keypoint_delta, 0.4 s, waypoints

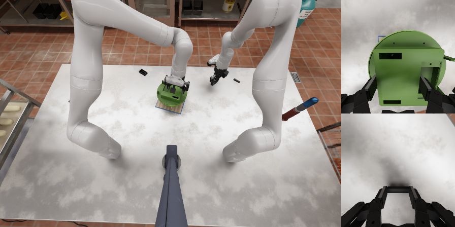R 309 773 637, 0 100 0, 75 0 67, 47. L 32 685 498, -5 100 1, -95 -5 31, 80. Camera 805, 0 90 44, 100 0 0

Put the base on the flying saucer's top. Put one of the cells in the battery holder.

R500500500507499506493499493 L494503501522504493497495501
